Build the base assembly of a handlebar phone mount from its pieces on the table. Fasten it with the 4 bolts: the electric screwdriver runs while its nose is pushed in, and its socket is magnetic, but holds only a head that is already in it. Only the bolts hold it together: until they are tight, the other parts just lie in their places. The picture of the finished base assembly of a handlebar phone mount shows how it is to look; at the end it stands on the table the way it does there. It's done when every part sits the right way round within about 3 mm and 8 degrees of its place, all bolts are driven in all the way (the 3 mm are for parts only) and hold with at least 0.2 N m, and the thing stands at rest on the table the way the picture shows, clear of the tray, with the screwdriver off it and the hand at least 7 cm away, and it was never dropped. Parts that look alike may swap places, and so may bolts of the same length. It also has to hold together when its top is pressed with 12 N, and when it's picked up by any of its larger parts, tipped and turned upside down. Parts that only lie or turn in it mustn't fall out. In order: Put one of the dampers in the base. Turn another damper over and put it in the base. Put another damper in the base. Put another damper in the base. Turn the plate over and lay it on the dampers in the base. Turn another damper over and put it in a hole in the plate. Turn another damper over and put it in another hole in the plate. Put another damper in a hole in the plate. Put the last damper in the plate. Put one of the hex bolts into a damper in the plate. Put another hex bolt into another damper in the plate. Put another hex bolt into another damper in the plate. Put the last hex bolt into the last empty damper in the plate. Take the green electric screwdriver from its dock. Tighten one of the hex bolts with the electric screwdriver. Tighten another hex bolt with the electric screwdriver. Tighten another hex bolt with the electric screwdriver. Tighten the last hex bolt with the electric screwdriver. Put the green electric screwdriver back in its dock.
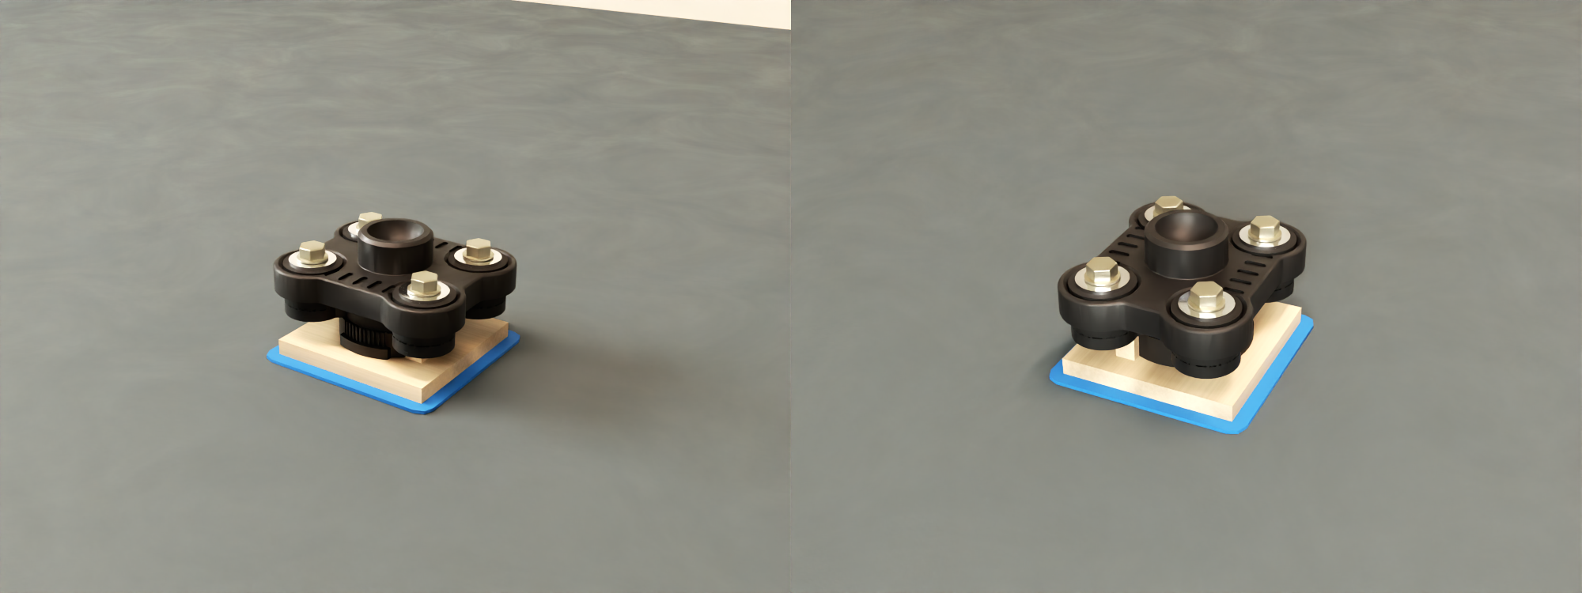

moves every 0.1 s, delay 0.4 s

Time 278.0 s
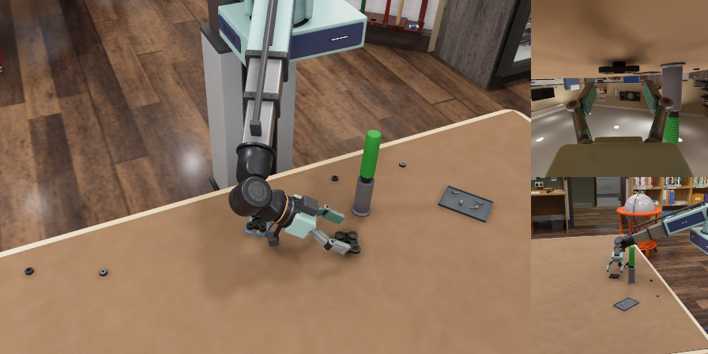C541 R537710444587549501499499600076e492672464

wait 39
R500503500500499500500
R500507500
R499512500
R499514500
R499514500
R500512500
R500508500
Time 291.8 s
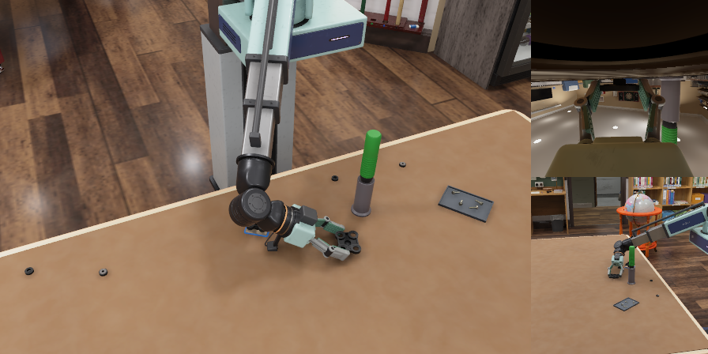C541 R537716444587550502498499600061e492677463

R478496496500503523500
R477498495500504523500
R476499496500503523500
R476499497500503523500
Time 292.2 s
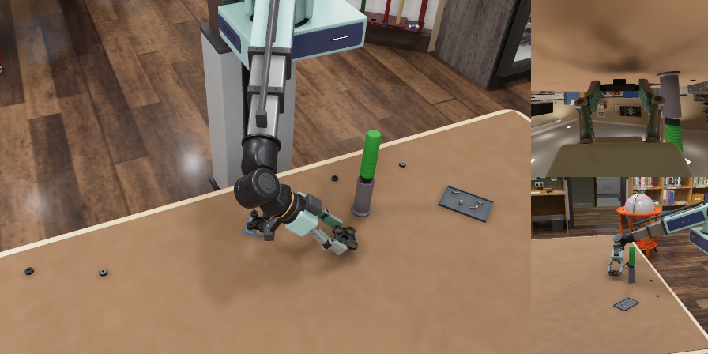C541 R534711443575566501499499600061e495665464

R476499497501503523500
R477499497501504523500
R476500497501504522500
R477499497501503522500
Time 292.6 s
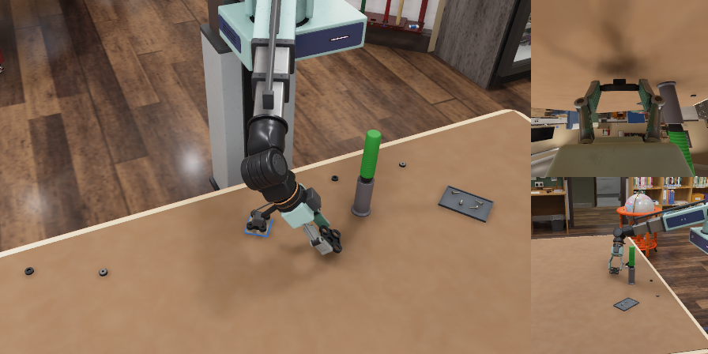C541 R527709442554584499503500600061e498655465

R476499496502503523500
R476499495502503523500
R477499495502503523500
R477499495502504523500
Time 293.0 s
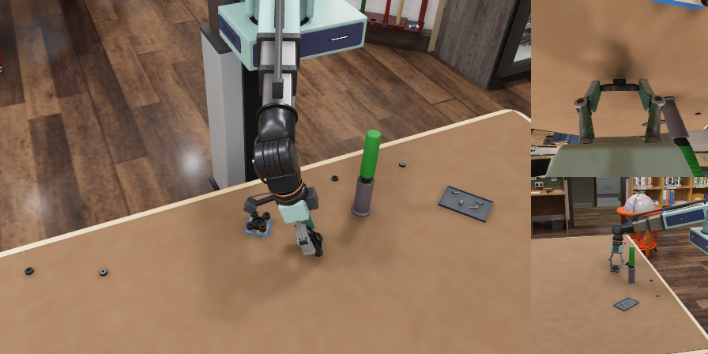C541 R519708441529596498508500600061e503649465

R477499495503504523500
R477500496503504523500
R477500496503503522500
R478499496503503522500
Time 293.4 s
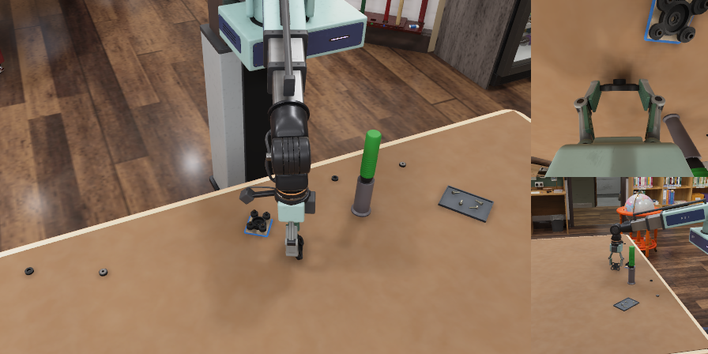C541 R511708440502600499511500599061e509647463

R477499496504503522500
R476499497504503523500
R475500497504503523500
R476499497504503523500
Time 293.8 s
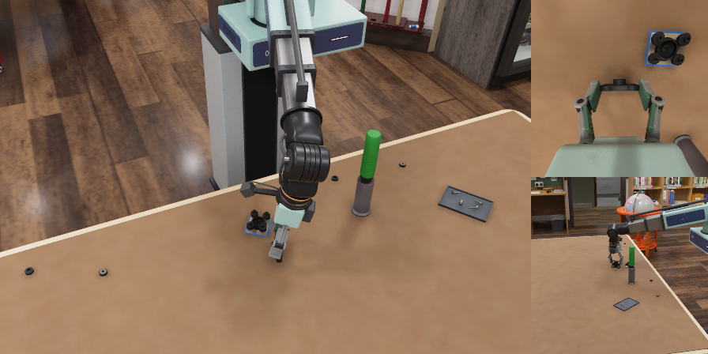C541 R503708438475597503516501599061e515649459

R478499497504503521500
R481500497504503518500
R487501498503502512500
hold
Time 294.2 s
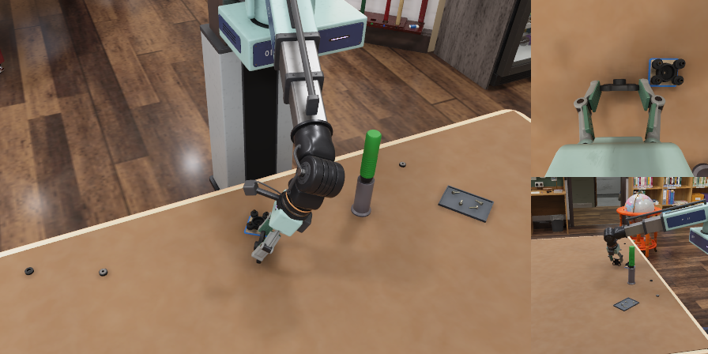C541 R495707437450586509519501598061e520654454

hold
hold
hold
hold
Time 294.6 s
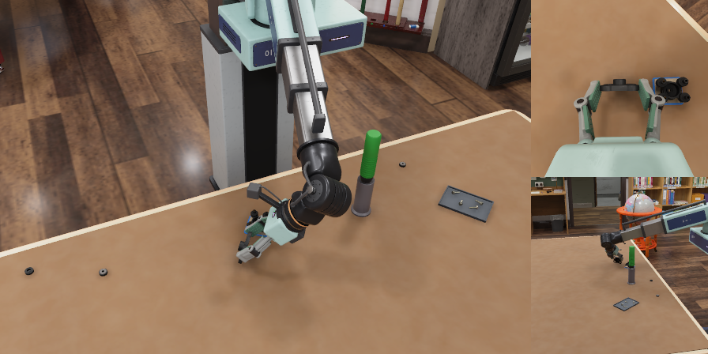C541 R489707435433573514522501598061e523660450

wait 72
R500501500
R500503500500500502500
R500506500500500503500
R502507500500500500500
R504507499499500496500
R506505498498500489500
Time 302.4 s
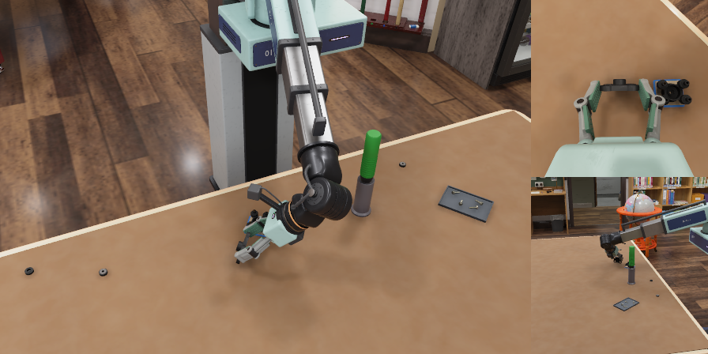C541 R488707435432572515522501598061e523661449

R507505498496500484500
R507506498496500480500
R506506499495500479500
R506506499495500479500
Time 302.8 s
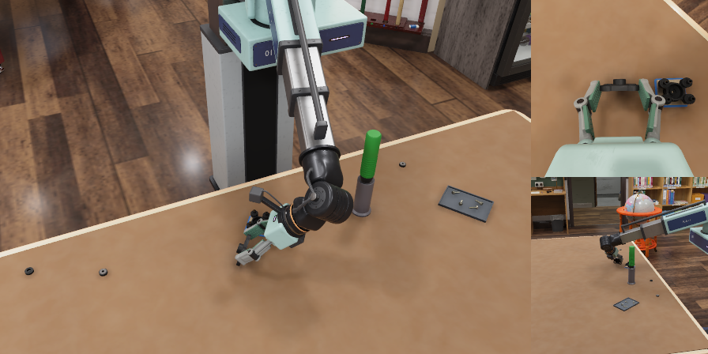C541 R489709435431571515522501598061e523663449

R506506499495500479500
R505506499495500479500
R504506499495500479500
R504506499495500479500
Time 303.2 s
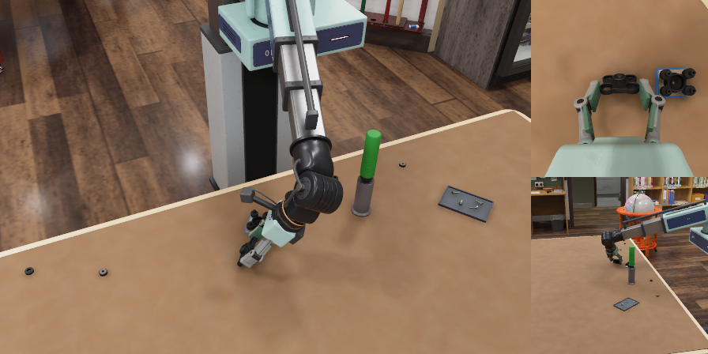C541 R491710435447584512523501597062e518657450

R504507499495500479500
R503508499496500480500
R502508500496500483500
R502508500497500487500
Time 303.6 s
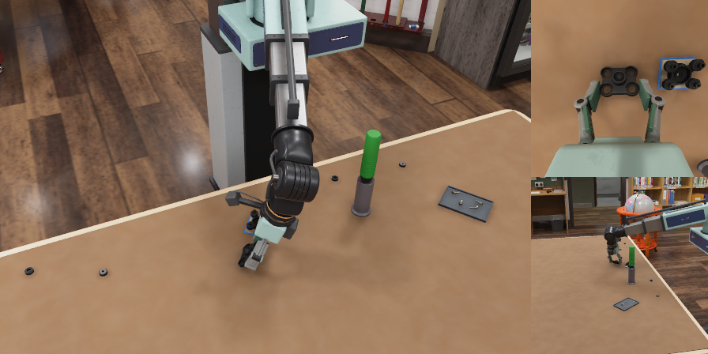C541 R493712434470595506523501597061e509654453

R502507500498500491500
R502505499
R501503499500500498515
R501502500500500500511
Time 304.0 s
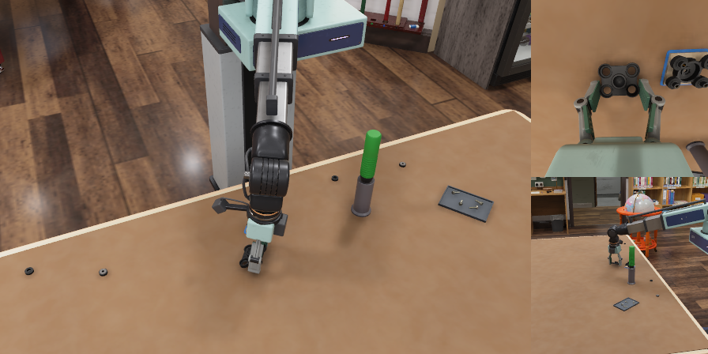C541 R493715434493600501523500597061e499654456

R501502500500500500500
R500502500
hold
hold
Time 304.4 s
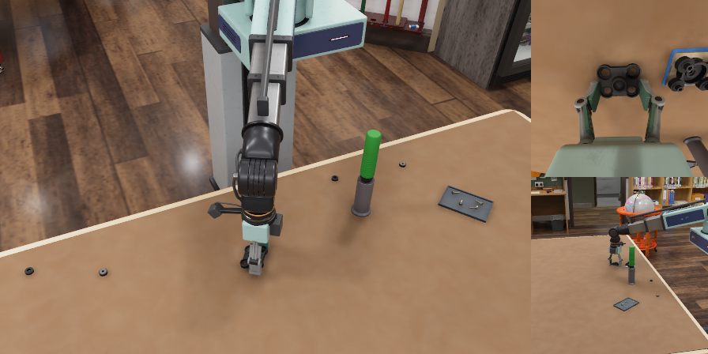C541 R494717434501600499523500597061e495655457

R499500500
R497499501
R494498501
R492498502
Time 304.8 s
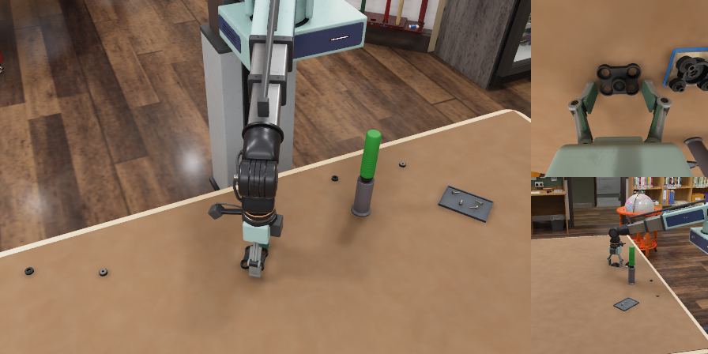C541 R494717434501600499523500597072e495655457

R491499501
R494500501
hold
hold
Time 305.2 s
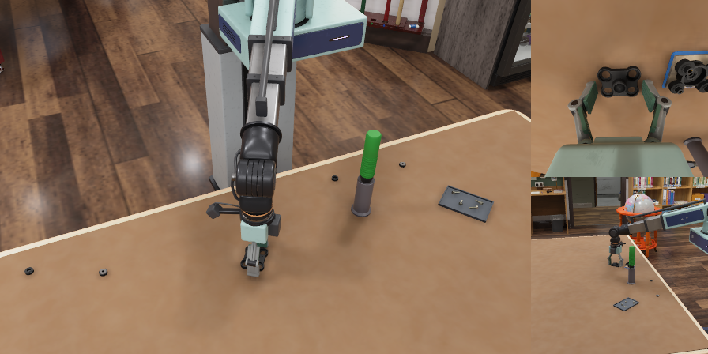C541 R493717434501600499523500597072e495655457

R499500500
hold
hold
hold
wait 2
